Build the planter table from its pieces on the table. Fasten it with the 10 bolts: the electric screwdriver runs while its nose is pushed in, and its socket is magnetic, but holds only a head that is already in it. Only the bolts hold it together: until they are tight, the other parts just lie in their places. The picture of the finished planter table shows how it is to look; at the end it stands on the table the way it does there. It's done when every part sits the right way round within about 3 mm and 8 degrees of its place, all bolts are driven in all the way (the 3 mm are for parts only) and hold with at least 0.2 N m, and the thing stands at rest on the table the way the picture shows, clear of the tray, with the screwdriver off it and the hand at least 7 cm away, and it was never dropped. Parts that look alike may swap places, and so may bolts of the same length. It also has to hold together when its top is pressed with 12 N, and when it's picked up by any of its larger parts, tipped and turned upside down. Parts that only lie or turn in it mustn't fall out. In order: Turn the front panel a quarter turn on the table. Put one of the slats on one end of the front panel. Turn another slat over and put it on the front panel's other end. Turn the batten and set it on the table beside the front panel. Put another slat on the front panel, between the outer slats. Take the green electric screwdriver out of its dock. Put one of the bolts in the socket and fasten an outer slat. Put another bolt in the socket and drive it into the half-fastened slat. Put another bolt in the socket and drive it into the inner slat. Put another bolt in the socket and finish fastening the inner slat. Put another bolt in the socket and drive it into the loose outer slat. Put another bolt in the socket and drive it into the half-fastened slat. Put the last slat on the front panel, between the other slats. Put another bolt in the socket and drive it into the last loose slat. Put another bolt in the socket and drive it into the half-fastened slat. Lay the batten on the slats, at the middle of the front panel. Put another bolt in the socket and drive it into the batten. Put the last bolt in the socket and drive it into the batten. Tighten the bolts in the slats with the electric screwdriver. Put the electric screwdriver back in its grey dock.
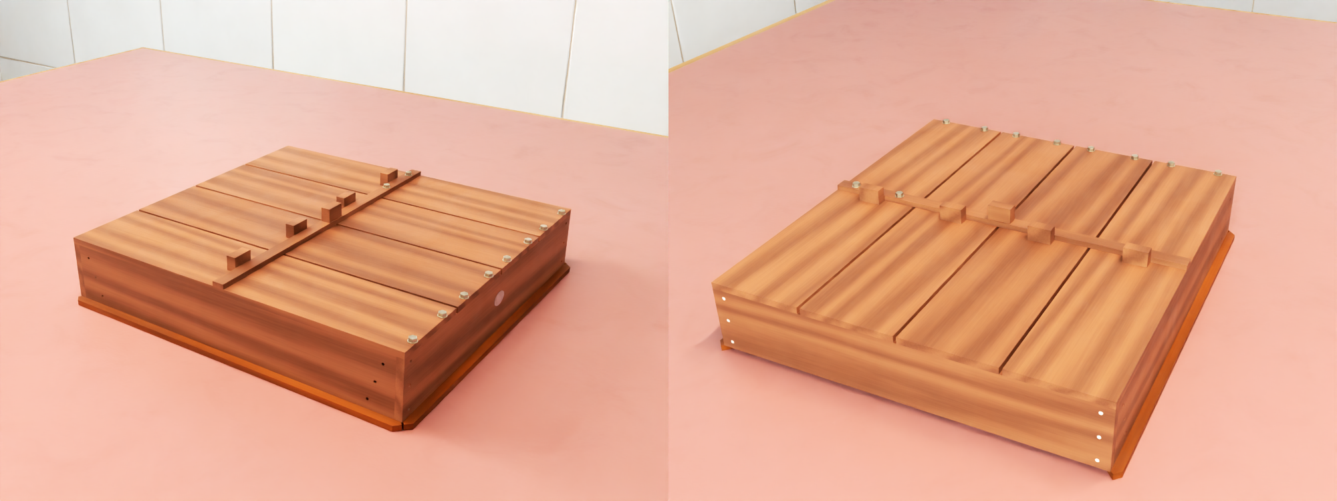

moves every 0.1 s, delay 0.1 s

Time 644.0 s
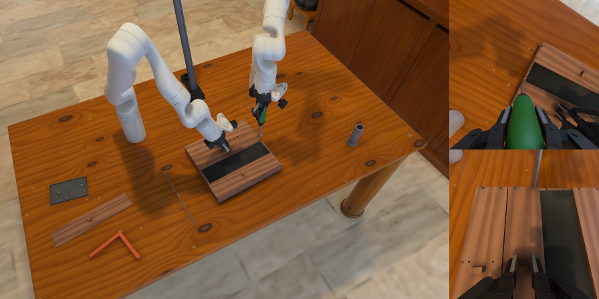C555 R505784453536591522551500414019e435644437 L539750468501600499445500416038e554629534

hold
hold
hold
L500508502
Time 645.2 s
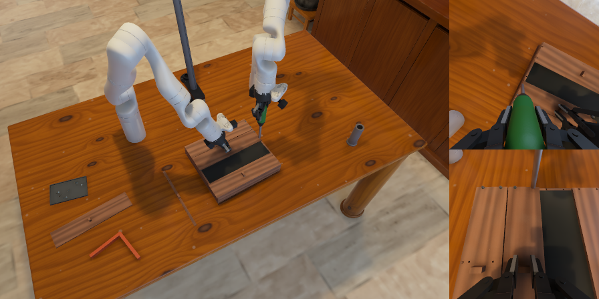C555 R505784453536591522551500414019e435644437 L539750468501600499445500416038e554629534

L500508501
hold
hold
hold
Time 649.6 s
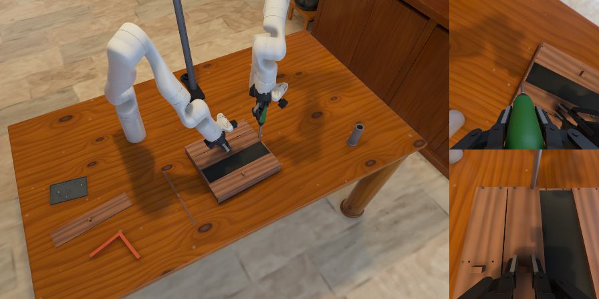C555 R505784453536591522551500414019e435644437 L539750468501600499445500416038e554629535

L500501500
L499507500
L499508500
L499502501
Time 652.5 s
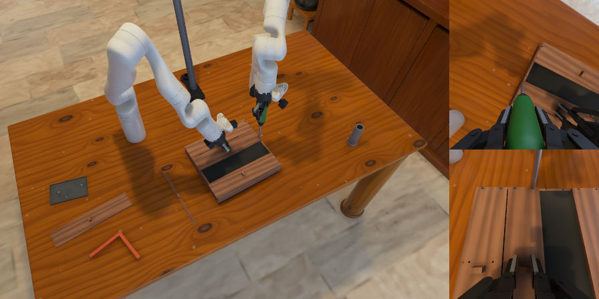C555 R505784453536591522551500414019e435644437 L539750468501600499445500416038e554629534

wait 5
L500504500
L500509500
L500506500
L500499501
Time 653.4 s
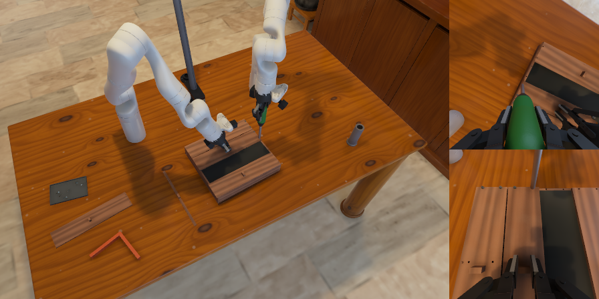C555 R505784453536591522551500414019e435644437 L539751468501600500446500416038e554630533

L500498501
L501498501
L501498500
L500498500
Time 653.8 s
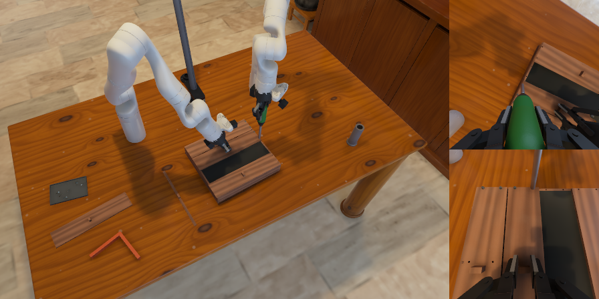C555 R505784453536591522551500414019e435644437 L539750468500600499445499416038e554629534

L500498500500500499500
hold
hold
hold
hold
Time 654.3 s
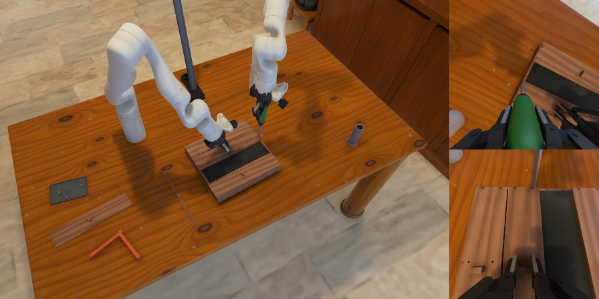C555 R505784453536591522551500414019e435644437 L539750468500600499445500416038e553629535

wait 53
R500500500500500500504
hold
R500500500500500500505 L500498500
L500497500
L499494500
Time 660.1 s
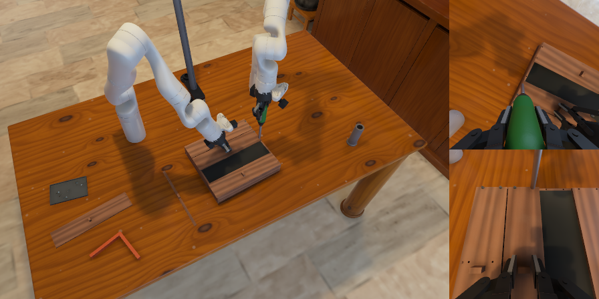C555 R505784453536591522551500414024e435644437 L539750468500600499445500416038e554629535

L499489500
L499484501
R500500500500500500505 L498478500
R500499500 L495473498
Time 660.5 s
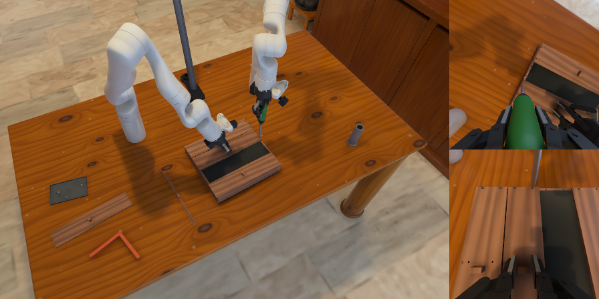C555 R505784453536591522551500414024e436644437 L539746468501600499445500416038e553629537

R500497500500500500497 L487470491
R500492499 L480473487500500501500
R500486500 L476482484
R499481500500501500500 L476490484500500501500
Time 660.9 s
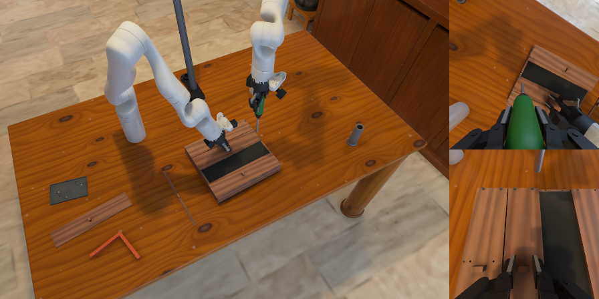C555 R505782453536591522551500414026e435643438 L534734465500600499445499416038e552628538

R496479500 L477492484
R490481497501504502500e486487520 L479492485499500501500
R479487493503509504500 L480493487
R469493489505513505503 L483494489499500501500
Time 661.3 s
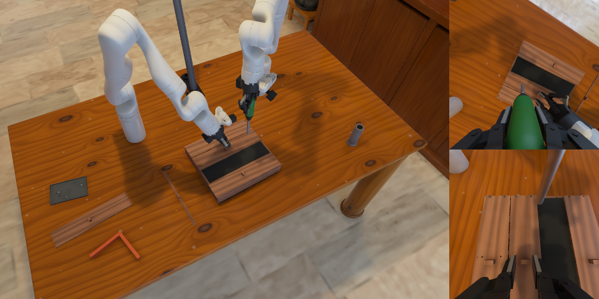C555 R503774452536591521548501413026e429638446 L524730458499600499445499416038e551630531

R460499483506518507503 L488495492
R458502478507522508496 L492496495
R460504471507525509500 L495497496
R465504465507525510492 L497498498500500501500
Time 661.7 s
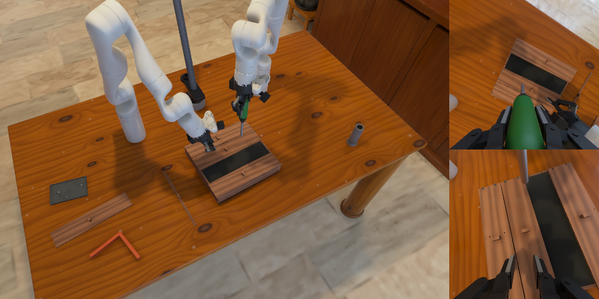C555 R487772446533592520524512404029e421634450 L518728455499600498445497416038e550631527

R468505461506524510500
R469505458505524509500 L500499499
R468504460505522508500e503503492
R467503462504520507500 L500499500
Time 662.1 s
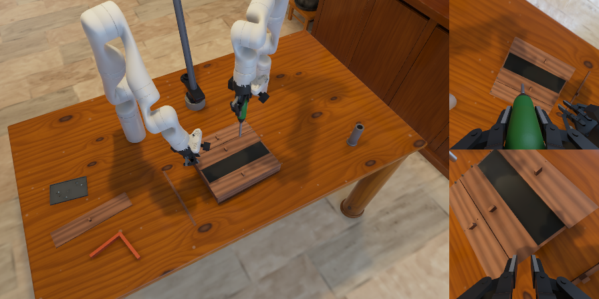C555 R472774429528595517485522404021e419634448 L518728454498600498445497416038e550631527

R463503463503518506503
R460502465503517506497
R459501468503516505500
R458501471503515505496
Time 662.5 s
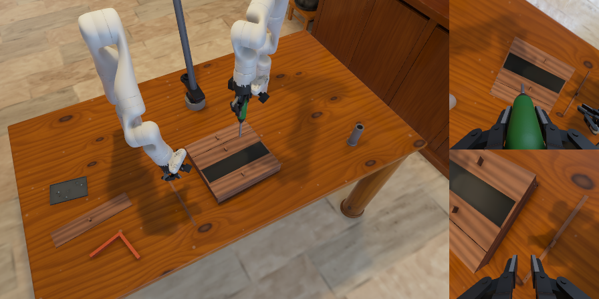C555 R456775414524596515456525414021e418636444 L518728454498600498445497416038e550631527

R456501474502514505500
R455501478502514505500
R454502479502514505500
R452503480502513504500
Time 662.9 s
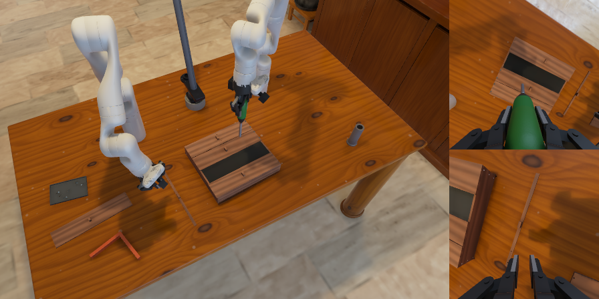C555 R437775402520597514436524427017e414637440 L518728454498600498445497416038e550631527

R451503483501513504500
R450503486501514504503
R450503491502514504503e492504491
R449502493502513504497
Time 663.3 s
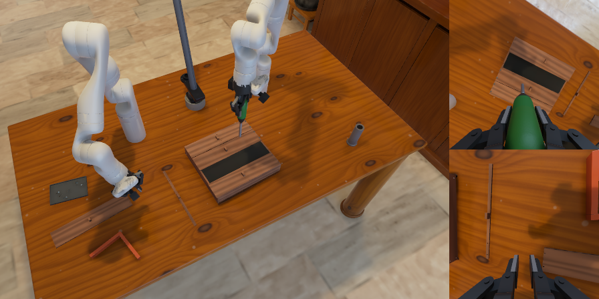C555 R416776395518598513421522442017e408638435 L518728454498600498445497416038e550631527

R449502495501513504500
R448502497501515505493
R448501503501515505500
R449500506501516504500
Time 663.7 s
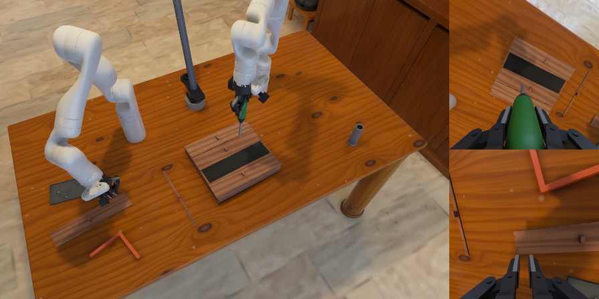C555 R394777393514598512410518461013e403640431 L518728454498600498445497416038e550631527

R450502509501517504500
R451503511501517505500
R452502515501519505503
R453502518500521505497
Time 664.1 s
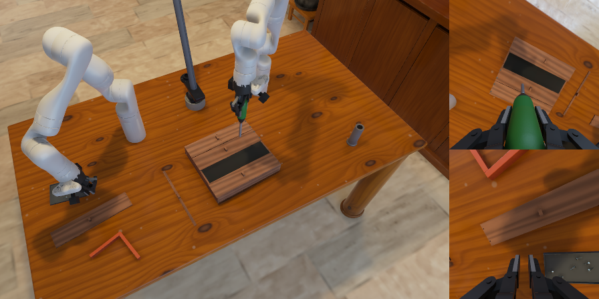C555 R372778397511599510402512485013e396641430 L518728454498600498445497416038e550631527

R453503521500523506500
R455504523500524506496
R460507521500523506500
R470514518500519505500e491508489
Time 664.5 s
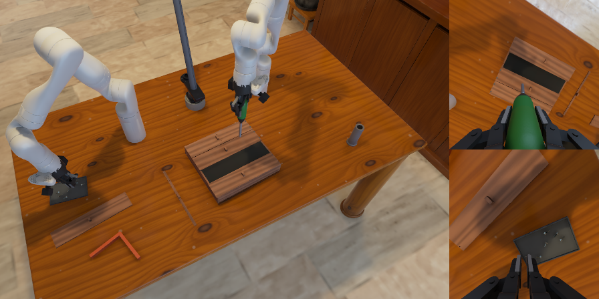C555 R351779406506600507402505519008e390642430 L518728454498600498445497416038e550631527

R482521511500512503500
R492525506500506502500
R497525502
R500521500
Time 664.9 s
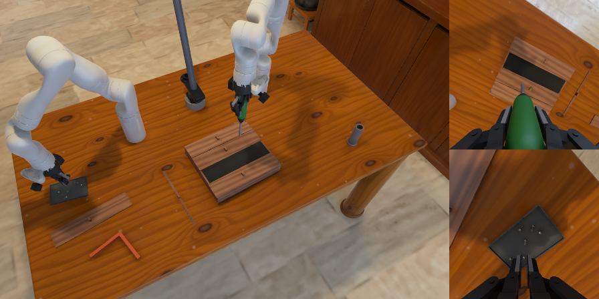C555 R342787412503600506408501538008e385646424 L518728454498600498445497416038e550631527

R501512500
R501505500
hold
hold
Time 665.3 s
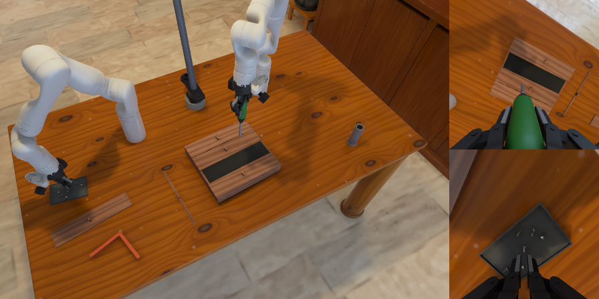C555 R342793412503600506408500538008e382649421 L518728454498600498445497416038e550631527

hold
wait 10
R500501500
hold
hold
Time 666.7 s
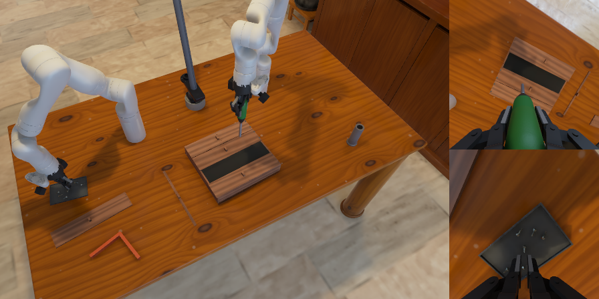C555 R342794412503600506408500538008e382649421 L518728454498600498445497416038e550631527

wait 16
R500501500
R500503500
R500506501
R500509502
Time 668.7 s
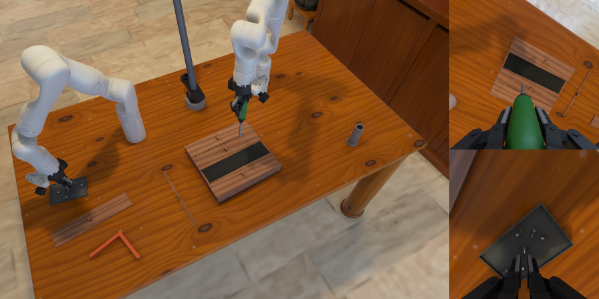C555 R342794412503600506408500538008e382649420 L518728454498600498445497416038e550631527

R500509502
R500508501
R500505499
R500503500
